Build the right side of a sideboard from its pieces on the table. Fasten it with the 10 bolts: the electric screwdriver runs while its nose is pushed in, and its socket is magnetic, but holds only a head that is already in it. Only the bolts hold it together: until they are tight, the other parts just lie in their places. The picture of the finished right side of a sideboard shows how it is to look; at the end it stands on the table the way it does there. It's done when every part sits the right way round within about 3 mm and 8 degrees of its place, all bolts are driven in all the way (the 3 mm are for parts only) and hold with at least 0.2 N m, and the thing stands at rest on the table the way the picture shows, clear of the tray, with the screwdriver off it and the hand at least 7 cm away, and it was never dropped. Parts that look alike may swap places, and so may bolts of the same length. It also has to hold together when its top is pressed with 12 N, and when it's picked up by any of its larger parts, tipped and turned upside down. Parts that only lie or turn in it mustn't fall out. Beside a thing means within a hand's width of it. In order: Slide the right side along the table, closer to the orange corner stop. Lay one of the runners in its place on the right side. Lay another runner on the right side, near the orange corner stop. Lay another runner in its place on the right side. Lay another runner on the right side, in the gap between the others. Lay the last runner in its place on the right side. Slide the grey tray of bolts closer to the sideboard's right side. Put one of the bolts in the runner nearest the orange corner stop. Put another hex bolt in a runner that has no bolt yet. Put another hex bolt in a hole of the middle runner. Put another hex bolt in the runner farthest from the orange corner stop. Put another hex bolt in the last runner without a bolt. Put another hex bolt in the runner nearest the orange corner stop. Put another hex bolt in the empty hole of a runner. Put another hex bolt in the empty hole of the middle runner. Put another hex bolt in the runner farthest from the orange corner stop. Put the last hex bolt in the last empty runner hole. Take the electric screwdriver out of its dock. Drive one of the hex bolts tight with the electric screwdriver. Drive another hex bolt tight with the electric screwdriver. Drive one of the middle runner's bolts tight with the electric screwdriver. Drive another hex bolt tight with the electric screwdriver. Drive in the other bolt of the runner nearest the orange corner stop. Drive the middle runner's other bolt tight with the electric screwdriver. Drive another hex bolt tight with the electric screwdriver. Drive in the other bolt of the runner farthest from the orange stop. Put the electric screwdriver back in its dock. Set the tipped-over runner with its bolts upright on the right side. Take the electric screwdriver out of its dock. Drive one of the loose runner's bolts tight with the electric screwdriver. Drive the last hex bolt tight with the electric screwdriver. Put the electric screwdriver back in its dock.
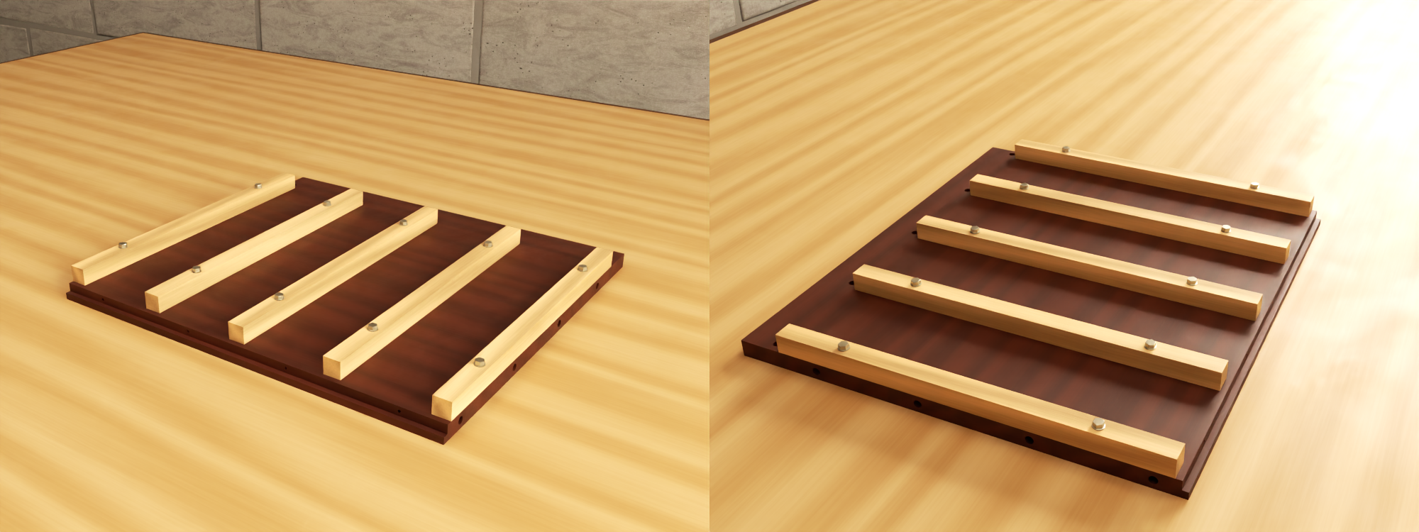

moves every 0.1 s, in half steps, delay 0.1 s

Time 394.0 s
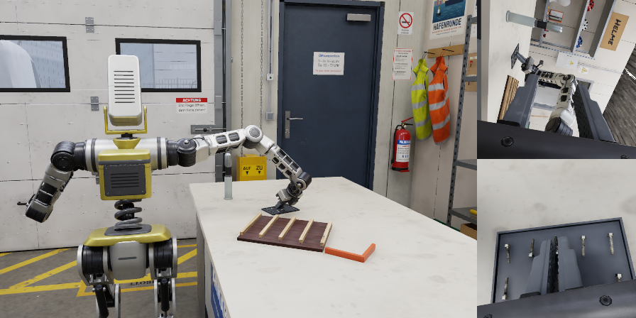C511 R546638679458570558581500559006e515554658 L362588692598500522500400500040e300624618

R501480498498500499500
R501468493497500497500
R502462481494498495500e486472514
R504462467489498491500
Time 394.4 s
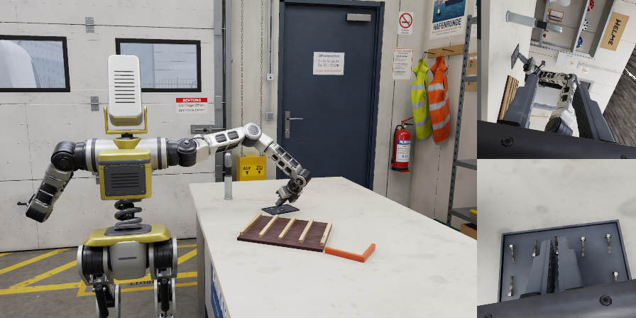C511 R546634679459572557581500559006e513551660 L362588692598500522500400500040e300624618

R506464448483498486500
R509468432478498482500
R511472424475498480500
R511474419471498479500
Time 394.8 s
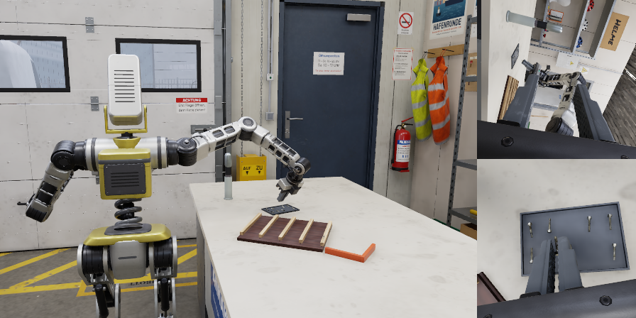C511 R548627670465580549580499560006e508545665 L362588692598500522500400500040e301624618

R511476419471498479500e476488520
R511478419472498477500
R513480418472498477500
R514484416472496477500
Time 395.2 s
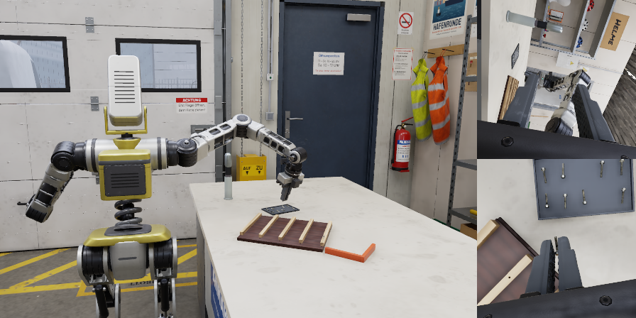C511 R550621649481594527579498561006e503543670 L362588692598500522500400500040e300624618

R514488416472496477500
R514490416472498477500
R514494416472498477500
R514498416472498477500e498508506
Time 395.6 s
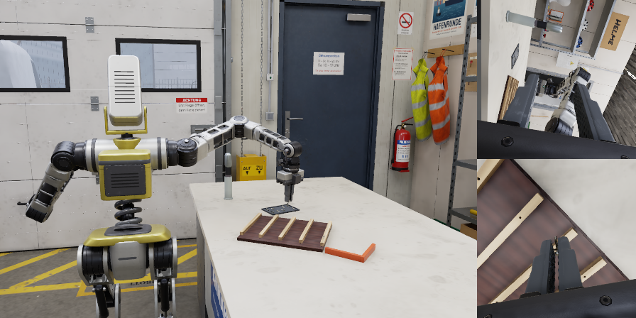C511 R553617631498600506577498564006e501545673 L362588692598500522500400500040e300624618

R514500416470498476500
R513502418472498477500
R513506418472498477500
R513510418472498477500
